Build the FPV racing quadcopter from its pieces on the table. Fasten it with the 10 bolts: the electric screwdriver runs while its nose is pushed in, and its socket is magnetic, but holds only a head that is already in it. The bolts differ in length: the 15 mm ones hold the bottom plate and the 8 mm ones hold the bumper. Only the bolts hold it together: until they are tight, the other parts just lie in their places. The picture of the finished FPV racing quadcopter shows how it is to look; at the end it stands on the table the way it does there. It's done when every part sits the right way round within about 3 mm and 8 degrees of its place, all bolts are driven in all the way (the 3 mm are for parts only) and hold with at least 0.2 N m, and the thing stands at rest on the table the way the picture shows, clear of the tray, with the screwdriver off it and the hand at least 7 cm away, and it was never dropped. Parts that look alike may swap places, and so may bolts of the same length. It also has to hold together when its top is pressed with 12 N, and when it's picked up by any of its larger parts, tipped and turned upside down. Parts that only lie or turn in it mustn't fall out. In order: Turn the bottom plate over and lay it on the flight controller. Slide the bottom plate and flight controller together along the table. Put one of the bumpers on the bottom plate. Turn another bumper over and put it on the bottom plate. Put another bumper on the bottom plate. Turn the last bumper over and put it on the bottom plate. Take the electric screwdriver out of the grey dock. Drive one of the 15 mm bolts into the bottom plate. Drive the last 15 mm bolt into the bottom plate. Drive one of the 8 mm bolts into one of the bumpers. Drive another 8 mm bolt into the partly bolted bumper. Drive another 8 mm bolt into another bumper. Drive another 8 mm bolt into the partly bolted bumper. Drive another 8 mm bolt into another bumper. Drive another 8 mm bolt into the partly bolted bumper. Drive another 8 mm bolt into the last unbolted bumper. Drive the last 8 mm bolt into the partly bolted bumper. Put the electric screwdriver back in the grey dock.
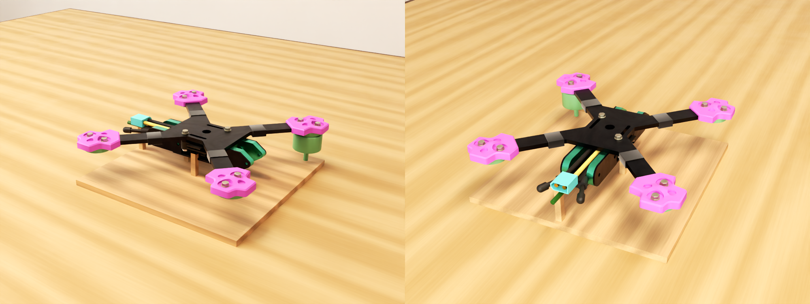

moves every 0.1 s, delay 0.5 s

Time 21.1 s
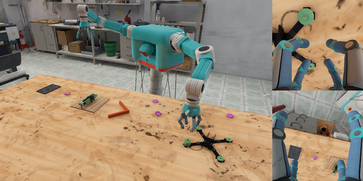C526 R395577657500600501560500420126t500427623i572500623m500572623r428500623e418556717 L564644442500600500401500484045t500530623i529500623m500471623r471500623e593574506

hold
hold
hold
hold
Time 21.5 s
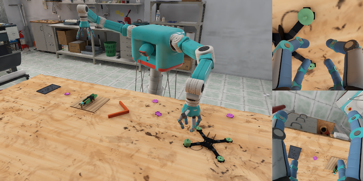C526 R395577657500600501560500420126t500427623i572500623m500572623r428500623e418556717 L564644442500600500401500484045t500530623i529500623m500471623r471500623e593574506

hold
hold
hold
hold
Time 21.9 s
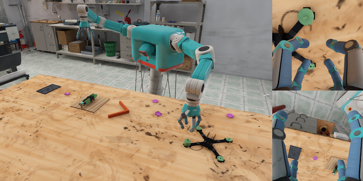C526 R395577657500600501560500420126t500427623i572500623m500572623r428500623e418556717 L564644442500600500401500484045t500530623i529500623m500471623r471500623e593574506

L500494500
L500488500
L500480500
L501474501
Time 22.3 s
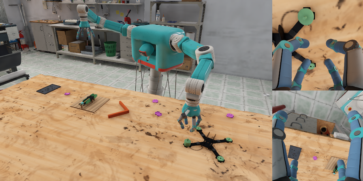C526 R395577657500600501560500420126t500427623i572500623m500572623r428500623e418556717 L564644442500600500401500484045t500530623i529500623m500471623r471500623e593574506

L501477501
L501483502
L500491501
hold
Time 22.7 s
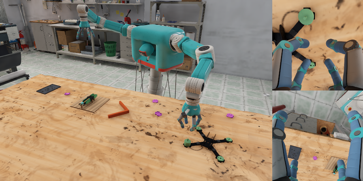C526 R395577657500600501560500420126t500427623i572500623m500572623r428500623e418556717 L564642442500600500401500484045t500530623i529500623m500471623r471500623e593573506

hold
hold
L501498501
hold
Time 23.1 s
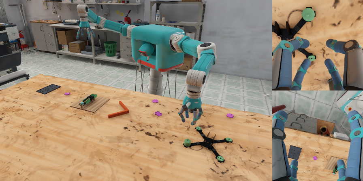C526 R395577657500600501560500420126t500427623i572500623m500572623r428500623e418556717 L564633442500600500401500485045t500530623i529500623m500471623r471500623e595569506

R501498501 L500498500 B500500497
R501498504 L495498500 B499500491
R501498511500502500500 L486498499500502500500 B497500480
R503498520500504500500 L476498500500504500500 B495500469
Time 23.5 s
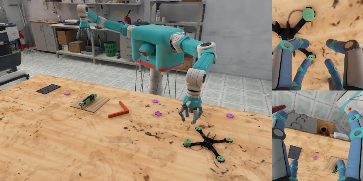C526 R395577657500600501560500420126t500427623i572500623m500572623r428500623e418556717 L564633442500600500401500484045t500530623i529500623m500471623r471500623e595569506

R504499525500504501500 L470498501499505500500e476502496 B494499460
R504499524500504500500e512498521 L468499502499505500500 B493498451
R504499523500504500500 L469499503500504500500e477503499 B492497442
R504500523500504500500 L470500506501504500500 B491495434
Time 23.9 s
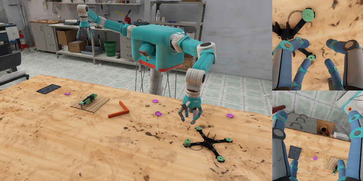C526 R395577658500600501560501420126t500427623i572500623m500572623r428500623e419556719 L562633441500600500401500485045t500530623i529500623m500471623r471500623e594569506

R505496523499504500500 L470495506500504501500 B490494426
R508498521500504500500 L474499509499504500500 B489492420
R508499520500504500500 L476499510499503500500 B489490411
R508498520500504500500 L475499513500503500500 B489489404
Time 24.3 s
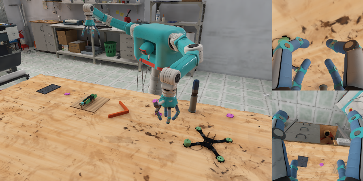C526 R402577683499600501546501411126t500427623i572500623m500572623r428500623e435554740 L531632442500600499400500502045t500530623i529500623m500471623r471500623e573571501

R508498519500503500500 L478498514500503500500 B488486402
R506498513 L487498511500502500500 B488484403
R505498509500501500500 L495499508500501500500 B488482401
R502499507 L497499508 B488479404
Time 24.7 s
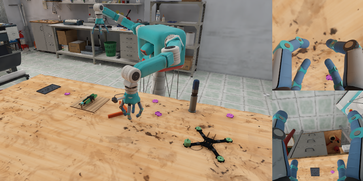C526 R422577721500600501520501402126t500427623i572500623m500572623r428500623e475553770 L482633454500600499404500528045t500530623i529500623m500471623r471500623e533573501

R499499504 L502499504 B489477407
R497498501500499500500 L507499500500499500500 B489475412
R492499499500498500500 L511499494500498500500 B490472424
R486499495500496500500 L517499487500496500500 B490470432
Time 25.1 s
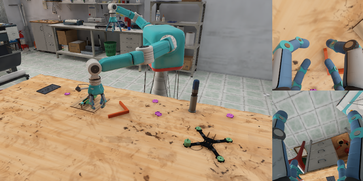C526 R447577750500600500497500400126t500427623i572500623m500572623r428500623e506551782 L443633476500600500413500550045t500530623i529500623m500471623r471500623e508573508

R484498494501496500500 L519498486501496500500 B491468442
R481499492501496499500e478503498 L522498479500495500500 B492466452
R481498492500496500500 L521499480500496500500 B494464463
R476499491500495500500 L524499475500495500500 B495463481
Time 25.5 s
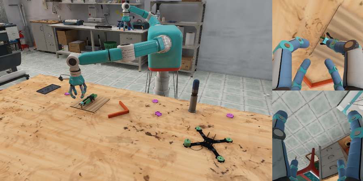C526 R476577770500600500475500403126t500427623i572500623m500572623r428500623e541551787 L412633505500600499426500568045t500530623i529500623m500471623r471500623e483573518

R471499488500494500500 L528499470501494500500
R472498485500493500500 L530498466500493500500
R481497489500495501500 L523498476500495500500
R490499495 L512498488
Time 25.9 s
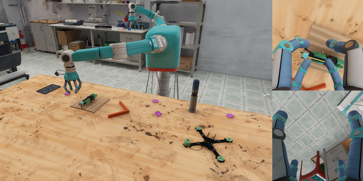C526 R491577778500600501465501406126t500427623i572500623m500572623r428500623e556553786 L401633520500600499433500574046t500530623i529500623m500471623r471500623e473571521

R497498498500499500500 L505498496
R501498499
L500498500
L499499501
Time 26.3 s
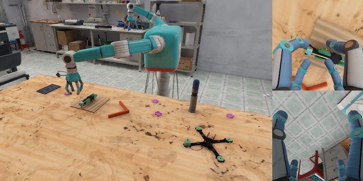C526 R483577775501600500471500404126t500427623i572500623m500572623r428500623e547555784 L409633512500600499429500570046t500530623i529500623m500471623r471500623e481566513

R501499501
L500498500
R501498499 L501498500 B500500500
hold
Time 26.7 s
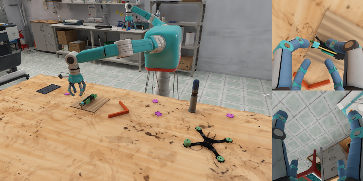C526 R481577774500600500473500404126t500427623i572500623m500572623r428500623e545555784 L412633509500600499428500569046t500530623i529500623m500471623r471500623e482566512

R499500499 L499500499 B495500495
R507498502500501500500 L498498504500501500500 B486500495
B476500496
R504497500 B466500496
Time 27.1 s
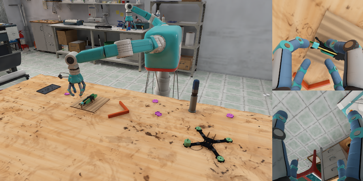C526 R481577774500600500473500404126t500427623i572500623m500572623r428500623e545555784 L411633510500600499428500570046t500530623i529500623m500471623r471500623e482566512

R501498499 B456501495
B448501495
L502498500 B442501496
R501498499 L501499499 B437502497
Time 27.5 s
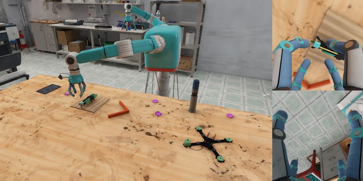C526 R482578773501600500473500404126t500427623i572500623m500572623r428500623e546555783 L413633509500600499428501569046t500530623i529500623m500471623r471500623e485566511

R499499498 L501499498 B434502498
R500498498 L503498497 B434502499
R499498498500499501500 L503498497 B436502500
R498499498 L502499498500499500500 B440502501
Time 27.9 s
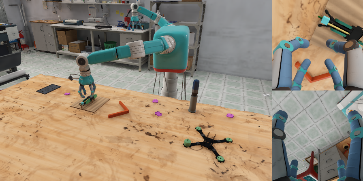C526 R499577768501600500473500404126t500427623i572500623m500572623r428500623e563555779 L431633504500600499428501569046t500530623i529500623m500471623r471500623e502566507

R497499498 L502499498 B446502501
L502498498 B454502502
R498499499 L501498498 B464502503
L501499498 B475502503
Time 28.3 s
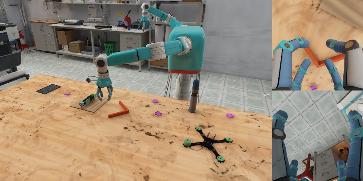C526 R526577760501600500473500404126t500427623i572500623m500572623r428500623e589555771 L458633496500600499428500569046t500530623i529500623m500471623r471500623e529566499

R497499500500499499500 B486502504
hold
hold
hold
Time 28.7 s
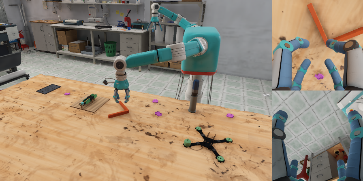C526 R548577754500600500474500403126t500427623i572500623m500572623r428500623e611555765 L482633489500600499427500568046t500530623i529500623m500471623r471500623e552566493

R503498500
R504498500 L500497501
R502499501500501500500 L498499502
R501499501 L498499502
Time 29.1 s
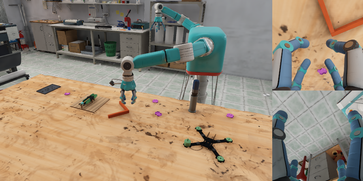C526 R553577752501600500475500403126t500427623i572500623m500572623r428500623e617555763 L489633486500600499427500568046t500530623i529500623m500471623r471500623e560566490

hold
R503498500
L500498501
R500499500 L500499500 B500500500
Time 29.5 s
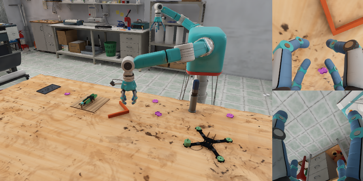C526 R553577751501600500476500403126t500427623i572500623m500572623r428500623e617555763 L489633486500600499427500568046t500530623i529500623m500471623r471500623e560566490

B500500501
R498498498 L504498496500499500500 B503500508
R492498494500498500500 L510498490500498500500 B507500520
R483498489500496500500 L517499482500497500500 B511501531
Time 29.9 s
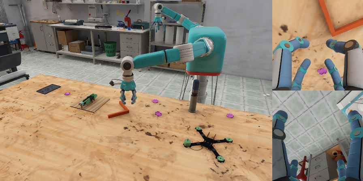C526 R553577752501600500475500403126t500427623i572500623m500572623r428500623e617555763 L489633486500600499427501568046t500530623i529500623m500471623r471500623e560566491

R480499485500495500500 L521500479500496500500 B514502540
R481499484500496500500e481497490 L523499479500495500500 B518503547
R484499485500497500500 L522498482500496500500 B521505553
R487498486500497500500 L518499485500497500500 B523506557
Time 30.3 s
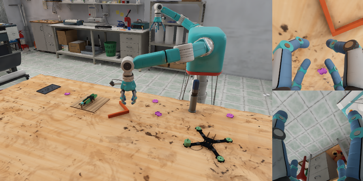C526 R551577751501600500476500403126t500427623i572500623m500572623r428500623e614555763 L490633485500600499426501567046t500530623i529500623m500471623r471500623e561566490

R491498487500497500500 L514499488501498500500 B525508560
R496498490 L512498491501498500500 B527511559
R498499493 L503499494500499500500 B527513557
R501499496 L500499496 B527514555
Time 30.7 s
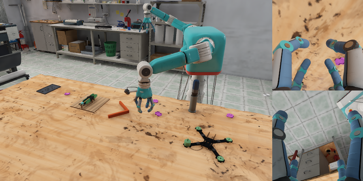C526 R522577735501600500495500400126t500427623i572500623m500572623r428500623e582555758 L514633462500600499414501551046t500530623i529500623m500471623r471500623e581563481

R504498500 L497498498500501500500 B526517549
R506498503500502501500 L490499498500502500500 B525519543
R506499506500503500500 L486499498500502500500 B523520537
R508498510500503500500 L483498498500503500500 B520522527
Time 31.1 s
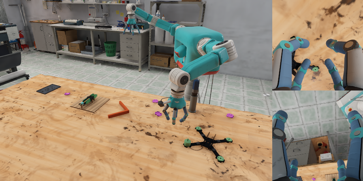C526 R481577700501600500525500403126t500427623i572500623m500572623r428500623e527555737 L554633436500600500403500524046t500530623i529500623m500471623r471500623e614561477

R509498515500503500500 L477498499500504500500 B515523515
R510499520500504500500 L470499500500505500500 B510525503
R511498523500505500500 L467498501500505500500 B506526492
R511497524500505500500 L469497502499505500500
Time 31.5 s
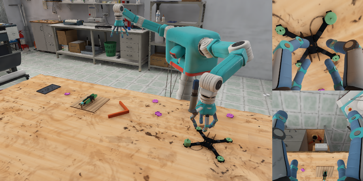C526 R459577671500600501542500409126t500427623i572500623m500572623r428500623e498555719 L580633426500600500400500505046t500530623i529500623m500471623r471500623e629563478

R509498517500504500500 L478498502
R504499506 L493498501500501500500
R500499496500499500500 L507499499
R498498493500498500500 L511500499500499500500
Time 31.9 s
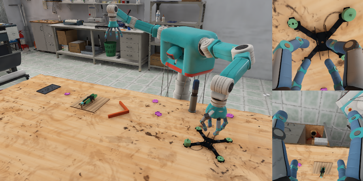C526 R453578663501600501546501411126t500427623i572500623m500572623r428500623e490555717 L582633422500600500400500502046t500530623i529500623m500471623r471500623e628566478

R498498495 L508499500
hold
L502498500
hold
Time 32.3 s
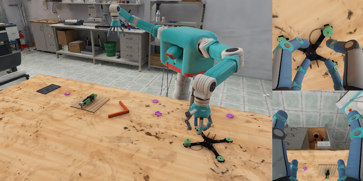C526 R457577673500600501539500408126t500427623i572500623m500572623r428500623e496554724 L568633423501600500400501509046t500530623i529500623m500471623r471500623e616569476

hold
B500500500
hold
R501499500
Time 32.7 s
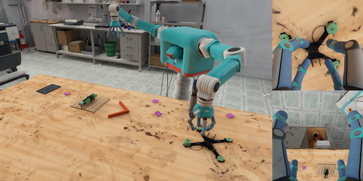C526 R456577670501600501540500408126t500427623i572500623m500572623r428500623e495554723 L571633423501600500400501508046t500530623i529500623m500471623r471500623e619569476

L500499501
hold
hold
hold
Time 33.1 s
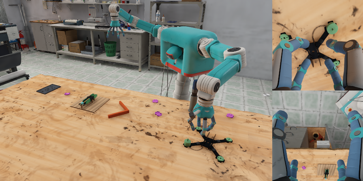C526 R456577671501600501540500408126t500427623i572500623m500572623r428500623e495554723 L571633423501600500400501508046t500530623i529500623m500471623r471500623e619569476

hold
hold
hold
hold
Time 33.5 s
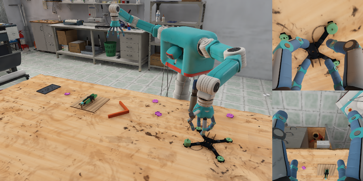C526 R456578670501600501540500408126t500427623i572500623m500572623r428500623e495554723 L571633423501600500400501508046t500530623i529500623m500471623r471500623e619569476

hold
hold
hold
hold
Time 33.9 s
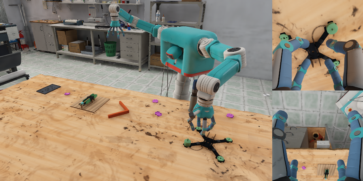C526 R456578671501600501540500408126t500427623i572500623m500572623r428500623e495554723 L571633423501600500400501508046t500530623i529500623m500471623r471500623e619569476

hold
hold
hold
hold
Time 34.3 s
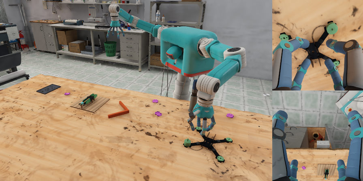C526 R456578671501600501540500408126t500427623i572500623m500572623r428500623e495554723 L571633423501600500400501508046t500530623i529500623m500471623r471500623e619569476

hold
hold
hold
hold
